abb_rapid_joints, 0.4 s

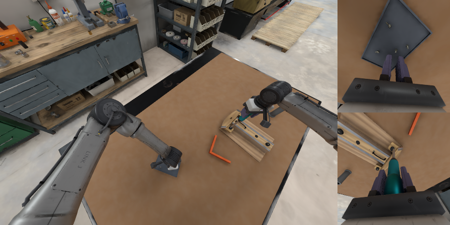R joints 74 65 -80 98 82 -86 32, 517 -411 253, 3 0 -100, -1 100 0, 34. L joints 83 0 -134 107 -115 51 -144, 311 -17 37, 0 0 -100, 99 11 0, 14. Torso joints 395. Base. Head 0 60. Camera 227 0 767, 50 0 -87, 0 -100 0
T_ROB_R: MoveAbsJ [74.4,64.7,-79.7,97.6,82.3,-86.0,32.3], vmax, fine, tool0;
T_ROB_R: g_MoveTo 34.1;
T_ROB_L: MoveAbsJ [82.7,-0.1,-134.5,107.5,-114.9,51.4,-144.3], vmax, fine, tool0;
T_ROB_L: g_MoveTo 13.9;
Set_torso [394.8];
Set_base [0.0,0.0,0.0];
Set_head [0.1,59.9];

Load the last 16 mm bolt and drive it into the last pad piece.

T_ROB_R: MoveAbsJ [73.9,64.8,-79.7,96.4,82.4,-85.4,31.1], vmax, fine, tool0;
T_ROB_R: g_MoveTo 0.0;
T_ROB_L: MoveAbsJ [82.7,-0.1,-134.5,107.4,-114.9,51.3,-144.3], vmax, fine, tool0;
